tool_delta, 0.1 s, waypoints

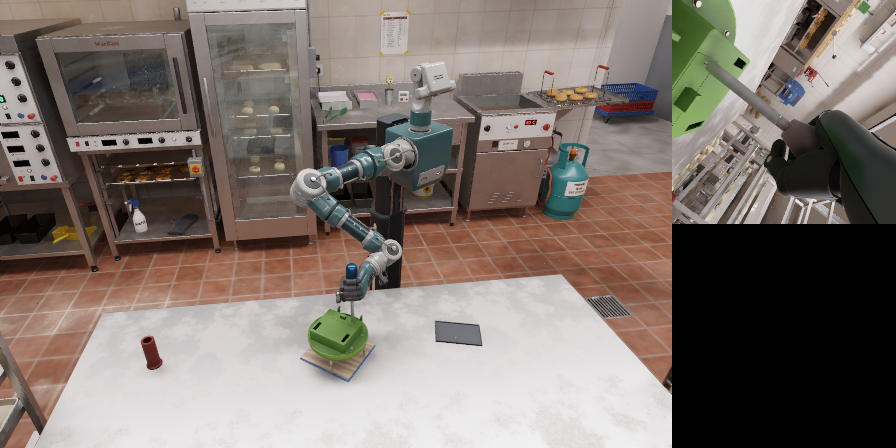R -29 835 1046, -98 12 -13, 14 15 -98, 0, tips 35 63 103, 20 36 69, 5 35 69, -9 31 65, -22 30 63. Base. Camera 1069, -1 50 87, 100 2 0

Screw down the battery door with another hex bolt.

R502500500501499500500t499502499i501509485m500512490r499513488l500510486 B500500501
